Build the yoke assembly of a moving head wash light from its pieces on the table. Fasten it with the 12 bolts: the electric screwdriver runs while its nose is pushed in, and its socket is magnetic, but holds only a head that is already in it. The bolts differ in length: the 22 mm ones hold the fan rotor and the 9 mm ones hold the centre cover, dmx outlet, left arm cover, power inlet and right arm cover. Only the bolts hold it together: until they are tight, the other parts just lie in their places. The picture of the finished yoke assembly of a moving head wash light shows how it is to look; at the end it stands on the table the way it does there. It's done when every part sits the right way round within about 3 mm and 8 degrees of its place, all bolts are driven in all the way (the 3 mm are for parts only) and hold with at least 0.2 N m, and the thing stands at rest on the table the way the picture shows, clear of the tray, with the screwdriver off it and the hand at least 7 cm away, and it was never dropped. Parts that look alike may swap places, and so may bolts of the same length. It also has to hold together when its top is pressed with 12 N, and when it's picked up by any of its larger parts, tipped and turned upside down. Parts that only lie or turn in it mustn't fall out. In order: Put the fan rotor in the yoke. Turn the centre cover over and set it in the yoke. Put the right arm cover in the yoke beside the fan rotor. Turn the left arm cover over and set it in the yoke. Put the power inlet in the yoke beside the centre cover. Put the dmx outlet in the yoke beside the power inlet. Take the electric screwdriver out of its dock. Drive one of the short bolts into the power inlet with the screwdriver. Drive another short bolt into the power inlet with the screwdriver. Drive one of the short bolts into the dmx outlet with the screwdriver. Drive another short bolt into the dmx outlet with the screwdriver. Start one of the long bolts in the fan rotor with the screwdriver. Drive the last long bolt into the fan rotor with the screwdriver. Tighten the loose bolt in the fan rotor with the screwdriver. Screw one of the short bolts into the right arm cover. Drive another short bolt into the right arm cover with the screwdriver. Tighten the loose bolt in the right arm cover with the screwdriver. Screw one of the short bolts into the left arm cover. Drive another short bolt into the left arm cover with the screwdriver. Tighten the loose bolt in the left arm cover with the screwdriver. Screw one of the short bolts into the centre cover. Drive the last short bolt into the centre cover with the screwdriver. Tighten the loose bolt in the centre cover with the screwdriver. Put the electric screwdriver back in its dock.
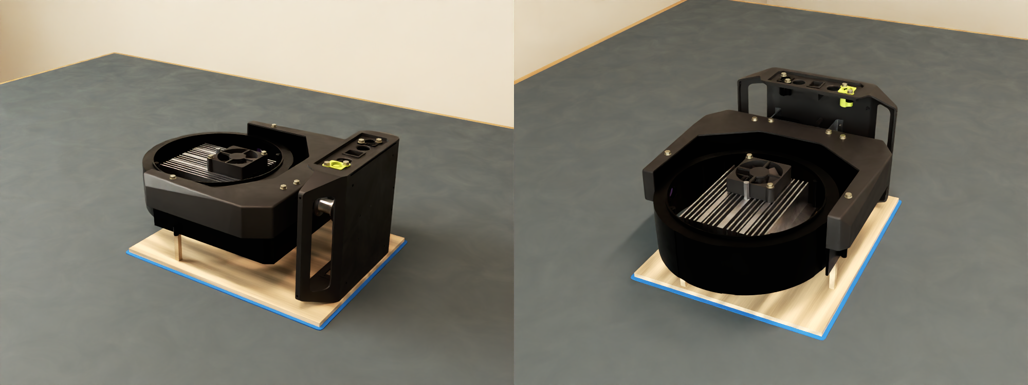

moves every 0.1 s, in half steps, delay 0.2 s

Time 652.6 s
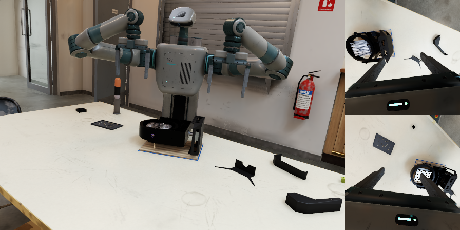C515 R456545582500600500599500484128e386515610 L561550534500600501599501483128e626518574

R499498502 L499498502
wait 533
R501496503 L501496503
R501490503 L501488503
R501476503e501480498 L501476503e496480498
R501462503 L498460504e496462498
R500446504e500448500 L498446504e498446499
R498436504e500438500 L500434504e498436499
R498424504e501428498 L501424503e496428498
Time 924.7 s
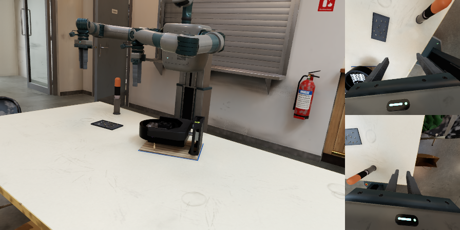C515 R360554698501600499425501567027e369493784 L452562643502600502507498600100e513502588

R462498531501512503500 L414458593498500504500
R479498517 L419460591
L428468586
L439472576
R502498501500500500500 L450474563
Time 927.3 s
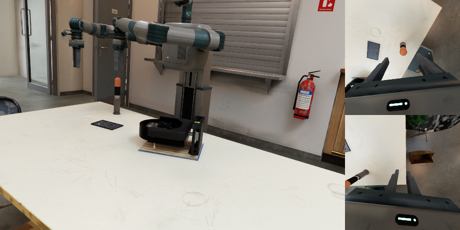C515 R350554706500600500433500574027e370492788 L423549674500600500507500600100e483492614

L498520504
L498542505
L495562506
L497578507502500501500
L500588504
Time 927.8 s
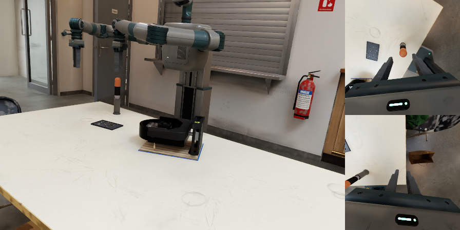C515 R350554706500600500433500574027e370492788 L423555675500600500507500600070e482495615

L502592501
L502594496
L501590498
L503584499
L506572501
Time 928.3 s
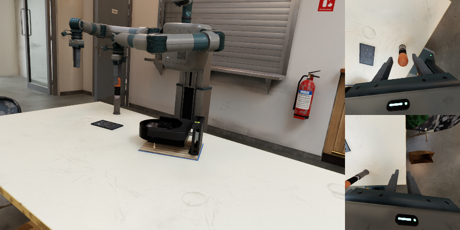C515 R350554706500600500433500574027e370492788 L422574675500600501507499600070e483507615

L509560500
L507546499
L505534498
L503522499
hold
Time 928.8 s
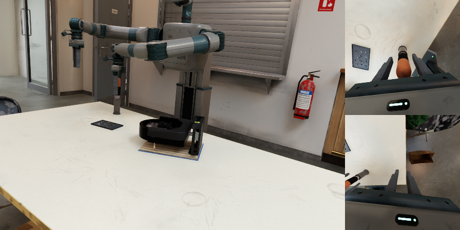C515 R350554706500600500433500574027e370492788 L423587675500600501507499600070e484515615

hold
L502498501500500500460
L503498499500500500460
L503498499500500500460
L503498497499500502490
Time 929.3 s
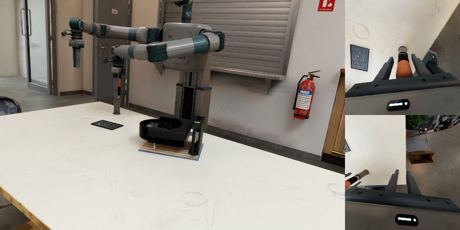C515 R350554706500600500433500574027e370492788 L422589675500600502507498600035e484515616

L502498495499500502490
L502498495498500499490
L502498495498500499500
hold
hold
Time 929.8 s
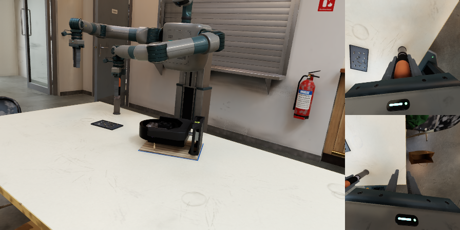C515 R350554706500600500433500574027e370492788 L422589675500600502507498600035e484516616

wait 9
L502498495
hold
hold
L502496495
L502486496
L501476498
L501460498
L500444500
L499424502
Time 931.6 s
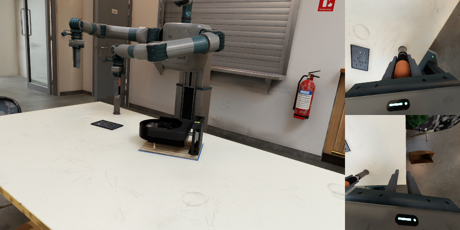C515 R350554706500600500433500574027e370492788 L422587675500600501507499600035e484515615

L497408501
L497396503
L498390499
L500390500
L504396500
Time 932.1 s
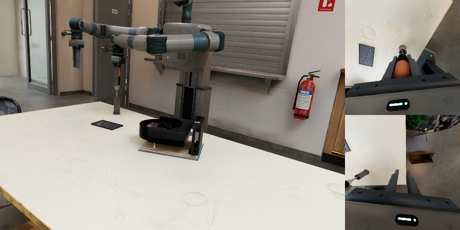C515 R350554706500600500433500574027e370492788 L421568675500600501507499600035e482503615

L506408501
L508422501
L506440501
L505458502
hold
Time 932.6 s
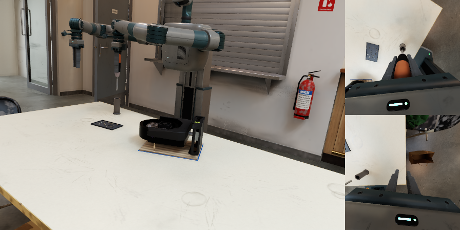C515 R350554706500600500433500574027e370492788 L422550675500600501507499600035e482492615

hold
hold
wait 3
B500504500
B500515500
B501530499
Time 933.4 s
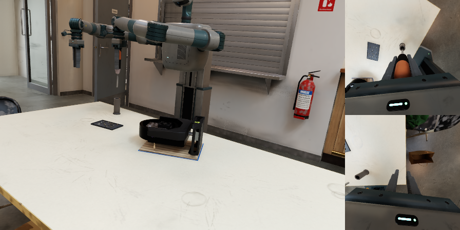C515 R350554706500600500433500574027e371492788 L422548675500600501507499600035e482490615

B501545499
B501555500
B500559500
B501558499
B501551499
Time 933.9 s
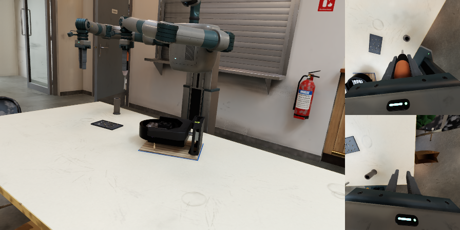C515 R368554691500600500433500574027e388492774 L440548660500600501507499600035e500490600

B501539499
B500523500
hold
L498496504
hold
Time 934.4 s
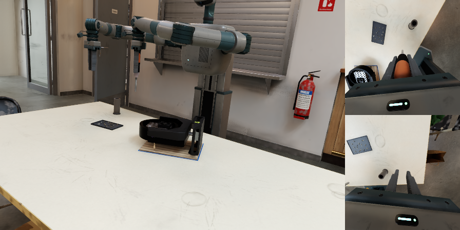C515 R382554681500600500433500574027e402493764 L454548650500600501508499600035e513490591

hold
hold
hold
hold
hold
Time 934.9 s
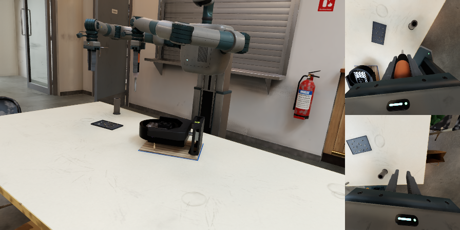C515 R381554682500600500433500574027e402492764 L453548651500600501507499600035e513490590

hold
hold
hold
hold
hold
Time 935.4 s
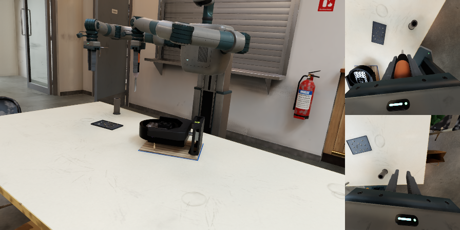C515 R381554682500600500433500574027e402492764 L453548651500600501508499600035e513490591

hold
hold
hold
hold
hold
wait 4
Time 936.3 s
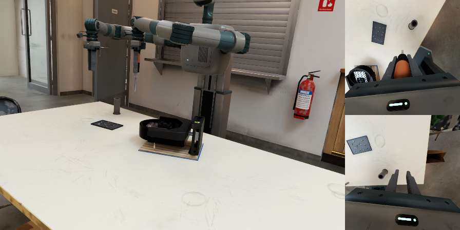C515 R381554682500600500433500574027e402492764 L453548651500600501508499600035e513490591

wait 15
R505500498500500500482 L505494498
R511506490500498500500 L514492489500498500500
R522516477500496500500 L527488475500494500500
R538530456500492500500 L548484453500490500500
R551544435500490500500 L567480436500486500500
R563558414500486500500 L581478423500484500500
R568566404499486502500 L591476416500482500500
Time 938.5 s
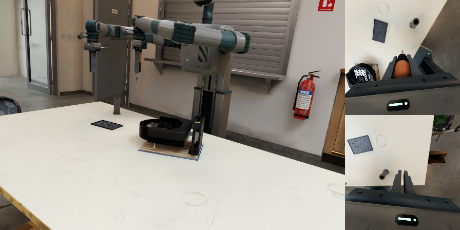C515 R384558677500600500431500572009e400494759 L457546646500600501504499600035e519490584

R570570400499484502500 L598476410501480498500
R572570401500484500500e483524398 L603478404501480498500
R569570402498484499500 L603476400501480498500e614472422
R569570402498484499500e492528391 L603476400498480499500e623460428
R572568401497484501500 L602476401498480499500
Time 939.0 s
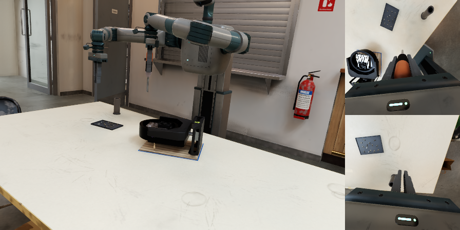C515 R396571659500600500424500565009e397497744 L474543629499600501492499600035e534489570

R575570402499484502500 L602482406499480497500
R571568403499484502500 L598484402501480498500
R567566405498484499500 L596482396501478498500
R564564408498486499500 L598482395500478500500e638498462
R562558416498486499500 L601476399500478500500
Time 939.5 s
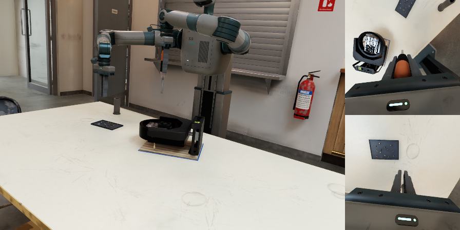C515 R412587636500600501416500555009e397506716 L497539606499600501476499597035e567484554

R555548428497488501500 L603472404498480499500
R545540446499490502500 L600470405498480499500
R531528461 L597470408498480499500
R522518477500496500500 L596474410500480500500
R511508490498498499500 L596478410500480500500e621502504
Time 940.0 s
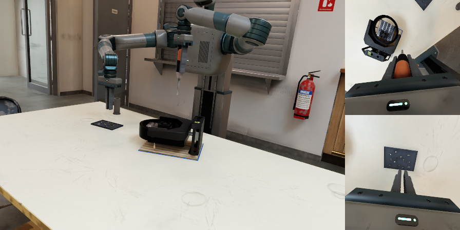C515 R423599620500600500412500547009e401513699 L517535584499600501461499592035e596483549

L597482408499480497500
L592480410499480497500
R501500503 L585480415498482499500
L571480427498486499500
L555484442498488499500
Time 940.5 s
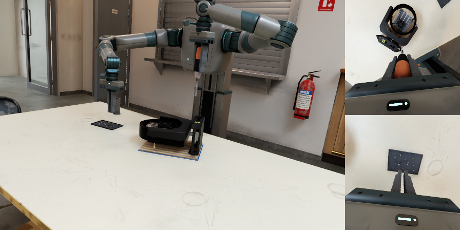C515 R426601618500600500411500546009e402513697 L537531565499600501448499585035e620484551

L539488458498492499500
L523492473498494499500
L512494488
hold
L501494503500500500500
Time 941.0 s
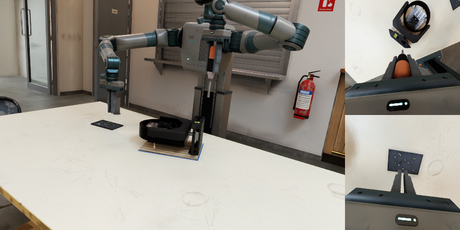C515 R425601618500600500411500546009e402513697 L547529553499600500442499581035e629485553

hold
hold
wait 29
R499498502500496500500
R497500503500490500500
R491504500500478500500
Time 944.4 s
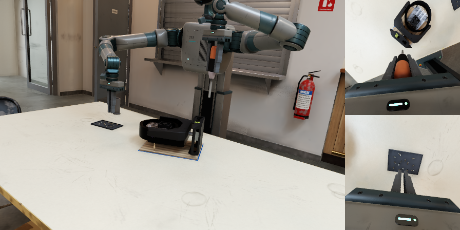C515 R425601618500600500411500546009e402513697 L547529553499600500442499581035e629485553

R487508500500464500500
R481512498500450500500
R477514496500438500500
R474516495500430500500
R472518494500426500500
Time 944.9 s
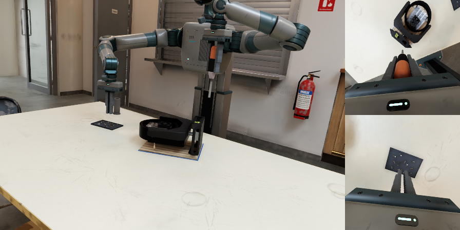C515 R422603617500600500402500520009e402513697 L547529553499600500442499581035e629485553

R472520494498426499500
R472520494497426501500
R472518494497426501500
R474516495499426502500
R472514494500426500500
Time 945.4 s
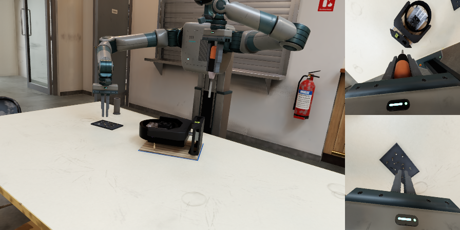C515 R416607615500600500406500466009e403514696 L547529553499600500442499581035e629485553

R473514492500426500500e506500483
R473514492500430500500
R475512493500434500500
R479510497500444500500
R483508499500452500500
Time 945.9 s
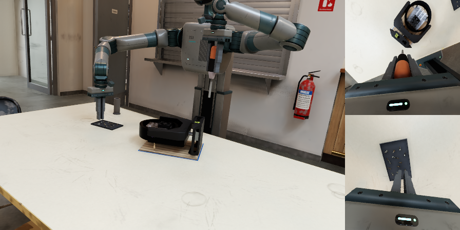C515 R411611613500600500435501424009e404515693 L547529553499600500442499581035e629485553

R487506500497464501500
R491504500497474501500
R493502501
R497500503500494500500
hold
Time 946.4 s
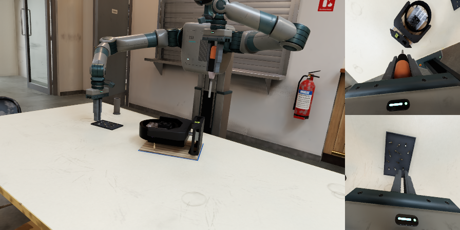C515 R408612613500600499457500409009e404515693 L547529553499600500442499581035e629485553

hold
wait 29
R501502503500498500500
R502506501
R502510501500496500500
R500512500500496500500
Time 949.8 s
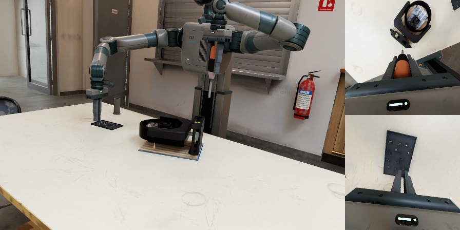C515 R407613613500600500458500409009e404515693 L547529553499600500442499581035e629485553

R499512502500496500500
R499510502
R501508503500498500500
R501508503
R501506503
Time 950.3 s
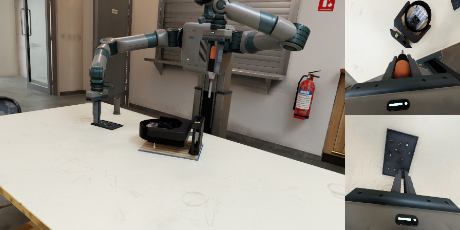C515 R407616613501600500461500408009e405517692 L547529553499600500442499581035e629485553

R499504502
R499504502
hold
R501502503
R501502503
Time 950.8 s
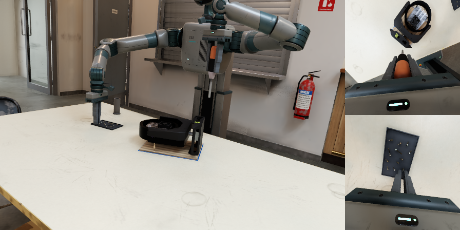C515 R407617612501600500461500408009e405518692 L547529553499600500442499581035e629485553

hold
R501504503
R501498503
hold
hold
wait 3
